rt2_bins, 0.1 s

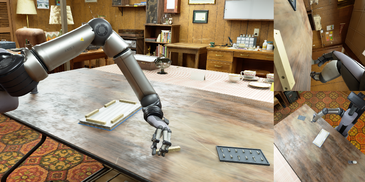R 300 -507 43, -58 -17 -79, -30 -86 40, 26, tips 13 20 104, 20 58 105, 6 59 105, -8 33 55. Base. Camera -300 -896 438, 76 59 -27, 62 -78 1

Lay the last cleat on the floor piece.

0 128 128 128 128 128 128 173 128 128 128 128 128 128 128 128 128 128 128 128 128 128 128
